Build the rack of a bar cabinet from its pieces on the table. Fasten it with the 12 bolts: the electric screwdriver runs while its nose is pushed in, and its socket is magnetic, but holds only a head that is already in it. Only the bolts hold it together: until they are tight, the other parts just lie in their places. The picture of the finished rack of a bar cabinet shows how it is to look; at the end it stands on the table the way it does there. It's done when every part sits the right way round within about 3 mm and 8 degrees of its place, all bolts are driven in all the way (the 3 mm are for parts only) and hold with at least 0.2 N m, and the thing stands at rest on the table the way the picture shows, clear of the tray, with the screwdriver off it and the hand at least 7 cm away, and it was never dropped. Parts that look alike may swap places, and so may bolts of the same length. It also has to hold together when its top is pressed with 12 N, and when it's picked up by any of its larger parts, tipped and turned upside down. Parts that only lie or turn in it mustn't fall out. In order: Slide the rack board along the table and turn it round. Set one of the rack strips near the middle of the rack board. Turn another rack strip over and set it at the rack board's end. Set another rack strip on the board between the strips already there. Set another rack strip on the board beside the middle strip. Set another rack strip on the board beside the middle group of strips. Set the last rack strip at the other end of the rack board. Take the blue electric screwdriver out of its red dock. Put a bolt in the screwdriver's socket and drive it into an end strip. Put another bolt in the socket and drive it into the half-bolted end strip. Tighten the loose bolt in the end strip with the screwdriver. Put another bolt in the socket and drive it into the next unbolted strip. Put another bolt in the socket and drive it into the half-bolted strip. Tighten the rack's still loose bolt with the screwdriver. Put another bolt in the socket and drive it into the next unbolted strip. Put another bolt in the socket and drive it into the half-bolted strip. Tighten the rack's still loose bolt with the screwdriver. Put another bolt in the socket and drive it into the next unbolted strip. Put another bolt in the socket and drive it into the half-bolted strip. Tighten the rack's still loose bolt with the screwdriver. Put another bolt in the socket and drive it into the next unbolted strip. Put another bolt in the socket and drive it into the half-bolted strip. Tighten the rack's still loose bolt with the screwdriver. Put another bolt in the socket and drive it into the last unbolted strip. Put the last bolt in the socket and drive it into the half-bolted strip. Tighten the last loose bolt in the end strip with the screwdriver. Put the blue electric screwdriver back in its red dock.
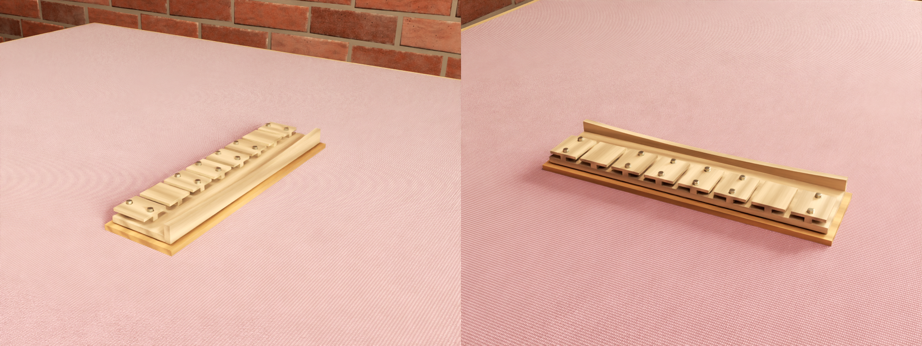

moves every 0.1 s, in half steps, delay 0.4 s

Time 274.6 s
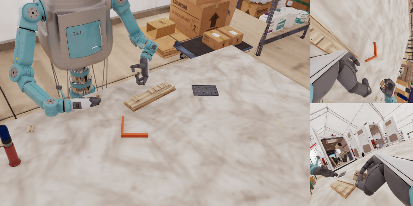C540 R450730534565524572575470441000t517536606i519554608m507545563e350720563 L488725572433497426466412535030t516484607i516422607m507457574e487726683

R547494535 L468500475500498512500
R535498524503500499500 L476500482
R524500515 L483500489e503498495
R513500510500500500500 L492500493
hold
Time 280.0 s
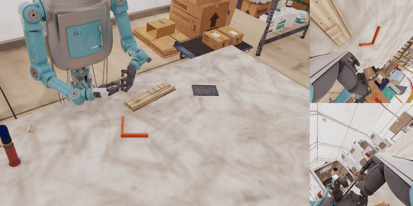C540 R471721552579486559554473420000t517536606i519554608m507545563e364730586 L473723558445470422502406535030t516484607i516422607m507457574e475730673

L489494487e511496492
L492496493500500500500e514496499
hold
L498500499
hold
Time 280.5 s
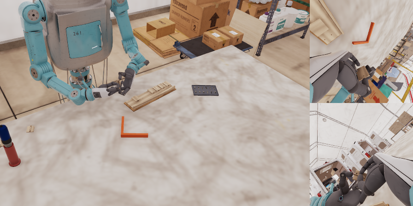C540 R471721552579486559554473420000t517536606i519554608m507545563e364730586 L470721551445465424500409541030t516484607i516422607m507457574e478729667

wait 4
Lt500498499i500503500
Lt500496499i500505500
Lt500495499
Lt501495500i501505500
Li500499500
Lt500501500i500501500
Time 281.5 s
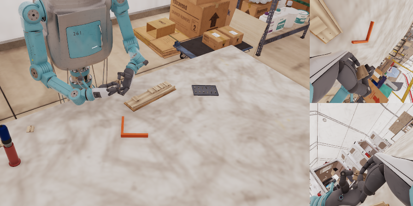C540 R471721552579486559554473420000t517536606i519554608m507545563e364730586 L469721550445465424500409541028t516483607i516424607m507457574e480729667

Lt499500499i500503499m500500499
Lt500498499i501506498m500500497
Lt500497499
Rt501504499 Lt501495500i501506499m500500497
Lt500495499m500500497
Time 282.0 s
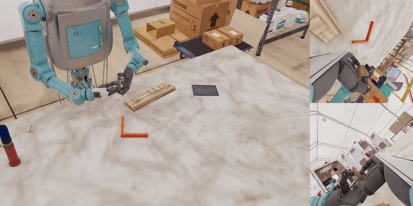C540 R471721552579486559554473420000t517536606i519554608m507545563e364730586 L469721550445465424501409541023t517480607i516426608m507457574e480729667

Lm500500497
Lm500500497
Lm500500497
Lm500500497
Lm500500497
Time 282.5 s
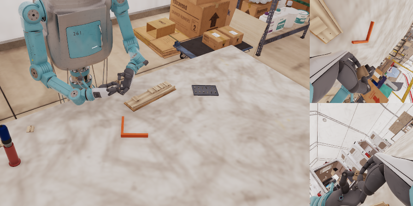C540 R471721552579486559554473420000t518536606i519554608m507545563e364730586 L469721550445465424501409541022t517479606i517428608m507457570e480729667

Lm500500497
Lm500499498
Lm500499498
Lm500499499
hold
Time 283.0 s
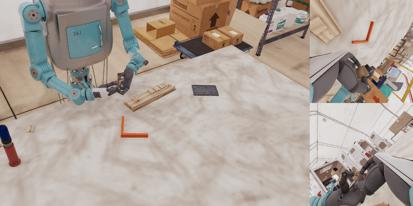C540 R471721552579486559554473420000t518536606i519554608m507545563e364730586 L469721550445465424501409541021t516479606i517428608m507456565e480729667

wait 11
Rt501505498i501495497
hold
hold
hold
hold
hold
hold
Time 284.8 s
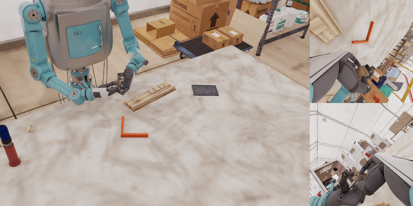C540 R471721552579486559554473420000t518536606i519554608m507545563e364730586 L469721550445465424501409541022t516479606i517428608m507455563e480729667

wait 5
Lt501496499
hold
hold
Rt500503499i500497498 Lt500496499
Rt500501500i500499500
Rt500499500i500501500
Rt500498500i500502500
Rt500497500i500503500
Rt500496500i500503500
Rt500495500i499508500m500499503
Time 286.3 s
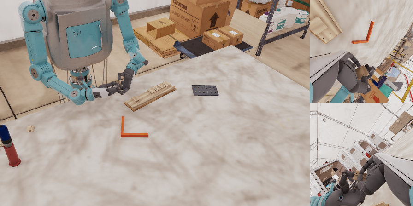C540 R471721552579486559554473420000t518536606i519554608m507545563e364730586 L469721550445465424501409541022t517479606i517428608m507455563e480729667

Ri499508500m500499506
Rt500498500i499507499m500500507
Rm500500506
Ri500501500m499500506
Rt500503499i500496500m499499503
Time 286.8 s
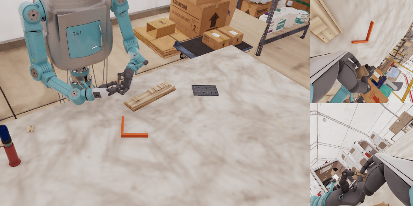C540 R471721552579486559554473420004t518532606i519558608m507545563e364730586 L469721550445465424501409541022t517479607i517428608m507455563e480729667

Rt501505499i501494499m500500498
Rt501505498i501494498m500500497
R498500499t500503499m500500497
R495498497t499498501i499502501m500500502 L502502501
R490498492i499503502e487498490 L505502503
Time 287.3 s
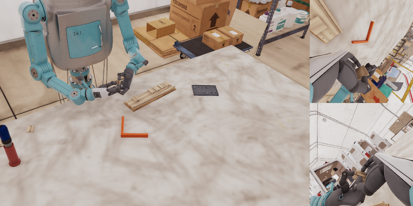C540 R471721552579486559554473420008t518531606i518564607m506544573e364730586 L469721550445465424501409541022t517479607i517428608m507455563e480729667

R480496487499500502500 L512504507
R469494483495498502500m500500502 L517506510498500499500
R455496478488496505500m500500502 L526508515497500496500
R443500471479492509500m500500502 L533510518496502491500
R431506464470486513500 L538516523493504480500
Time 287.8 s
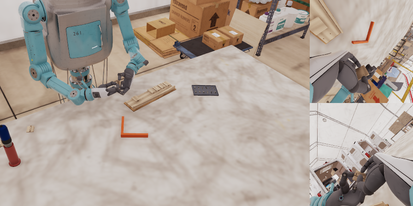C540 R470721551580486559554473420004t518533606i518561607m506544571e363730585 L470721551445465424500409541022t517479607i517428608m507455563e480729667

R422512459462484515500 L539522529488506468500
R417520456458482518500 L542526532484506455500
R414524457457480520500e447458439 L543526533481508444500
R413524459459478521500 L542524532480508436500
R413522459461478522500 L540524531481508435500
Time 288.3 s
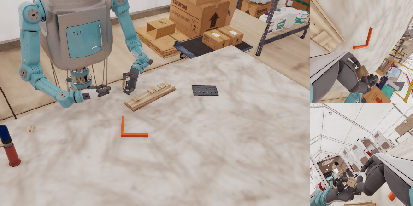C540 R457721545576500565561466428005t517532606i518562608m506543574e353727577 L477724555441467426494411544022t517479607i517428608m507455563e484728672

R417522461461480522500 L537524532484508434500
R417520461462480523500 L534522533487508433500
R416520458465480522500 L533520532490508431500t499496499
R414522457468480521500 L531520531497508432500
R414522461471480523500 L527518529501508432500
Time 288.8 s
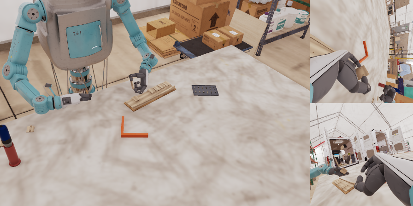C540 R434728534561539569578456456005t517532606i518562608m506543574e340717562 L487731564425491434456432559022t517479607i517428608m507455563e491724680

R415524464473480524500 L527516526507510433500
R415526464474482522500 L527516526514512434500
R418526462476482523500 L525516525520512435500
R421524461480482523500 L523516524525510438500
R421524461482484524500e496466475 L522518522527510444500
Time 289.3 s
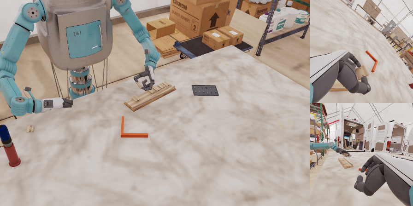C540 R410735522538569561592463485005t517532606i518562608m506543574e332706553 L496739573428535440431473567022t516479607i517428608m507455563e496720689

R417526463483486523500 L518524517524508452500
R417526463486486522500 L513530514521506462500
R424530465489488519500 L506536510515504474500
R437534470491492516500 L504540505508502486500
R457534478493494512500 L501540503505502496500
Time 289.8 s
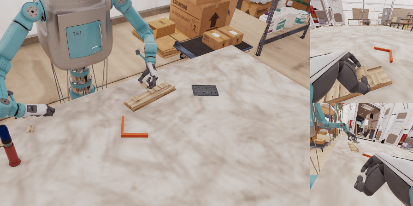C540 R388743512513586549598482506005t517532606i518562608m506543574e330697547 L504745580456579457431500572022t516479607i517428608m507455563e501716691

R475530488495496509500 L499534502
R489524496 L500524500
R497518498 L500516500
hold
hold
